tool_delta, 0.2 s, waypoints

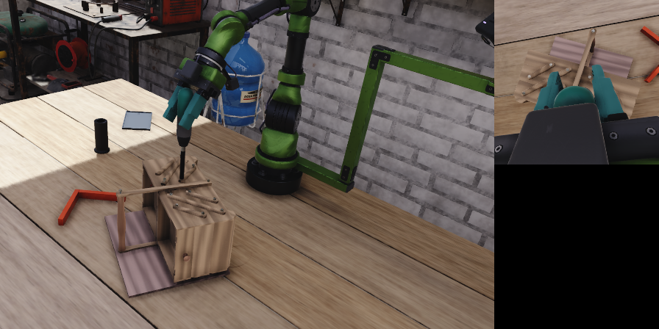R -99 392 866, -38 79 -48, -78 0 62, 37. Camera 708, 6 49 87, 99 -12 0

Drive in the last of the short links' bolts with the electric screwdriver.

R506501490500501500490
